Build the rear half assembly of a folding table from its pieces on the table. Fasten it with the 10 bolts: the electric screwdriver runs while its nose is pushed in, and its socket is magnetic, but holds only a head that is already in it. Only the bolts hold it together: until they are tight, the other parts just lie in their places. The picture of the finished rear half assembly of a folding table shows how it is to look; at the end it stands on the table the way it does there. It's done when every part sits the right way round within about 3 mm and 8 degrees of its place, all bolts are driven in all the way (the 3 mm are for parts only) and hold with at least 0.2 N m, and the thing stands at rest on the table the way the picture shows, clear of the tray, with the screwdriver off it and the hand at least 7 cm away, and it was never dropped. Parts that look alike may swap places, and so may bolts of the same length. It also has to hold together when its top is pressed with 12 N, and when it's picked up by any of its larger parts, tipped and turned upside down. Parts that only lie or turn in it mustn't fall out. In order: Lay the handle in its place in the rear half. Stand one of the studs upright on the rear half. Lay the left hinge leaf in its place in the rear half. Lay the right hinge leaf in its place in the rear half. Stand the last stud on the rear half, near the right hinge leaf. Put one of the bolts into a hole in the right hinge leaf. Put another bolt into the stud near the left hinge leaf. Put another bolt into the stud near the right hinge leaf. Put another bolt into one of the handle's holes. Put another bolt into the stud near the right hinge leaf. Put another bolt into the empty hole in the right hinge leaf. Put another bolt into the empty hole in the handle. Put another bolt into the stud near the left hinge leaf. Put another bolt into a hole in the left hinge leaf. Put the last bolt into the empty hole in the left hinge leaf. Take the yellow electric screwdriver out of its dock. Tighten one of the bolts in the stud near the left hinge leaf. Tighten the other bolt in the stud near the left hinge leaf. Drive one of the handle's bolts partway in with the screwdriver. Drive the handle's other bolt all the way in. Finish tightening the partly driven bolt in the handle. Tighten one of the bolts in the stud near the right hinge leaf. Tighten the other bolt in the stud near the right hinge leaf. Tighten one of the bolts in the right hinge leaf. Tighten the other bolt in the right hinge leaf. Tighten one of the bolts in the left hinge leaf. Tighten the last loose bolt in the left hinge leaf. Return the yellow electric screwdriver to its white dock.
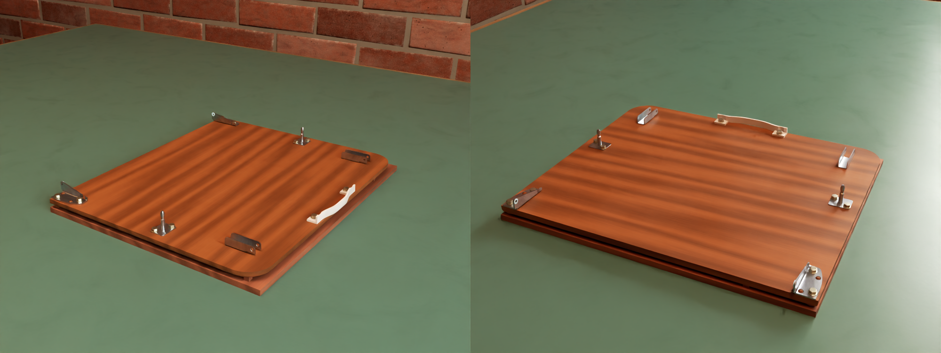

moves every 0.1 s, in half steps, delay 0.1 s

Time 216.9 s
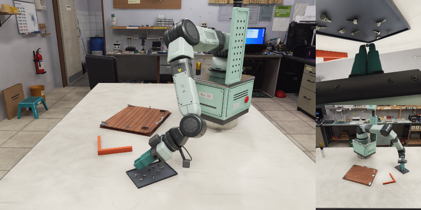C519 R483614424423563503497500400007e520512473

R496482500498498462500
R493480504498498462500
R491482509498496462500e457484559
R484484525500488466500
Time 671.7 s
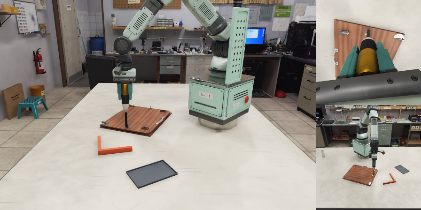C519 R464582505500600500400500498035e522465509

hold
R499498503
hold
R501498502
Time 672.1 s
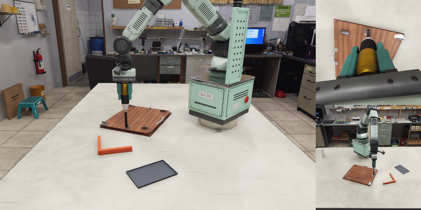C519 R464582506500600500400500498035e521465509

R503498501
R500498500
hold
hold
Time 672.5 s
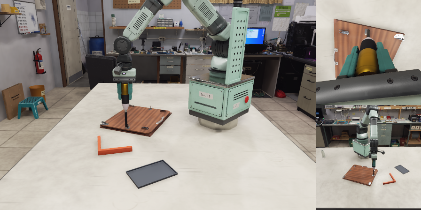C519 R464582506500600500400500498035e522465509

R500500500
hold
R500500500
hold
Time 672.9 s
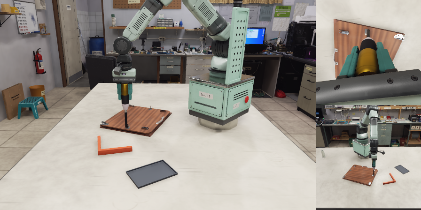C519 R464582506500600500400500498035e521465509

R500500500
hold
hold
Re495498512
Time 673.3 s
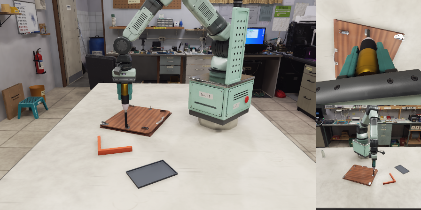C519 R464582506500600500400500498035e521465509

hold
hold
hold
hold
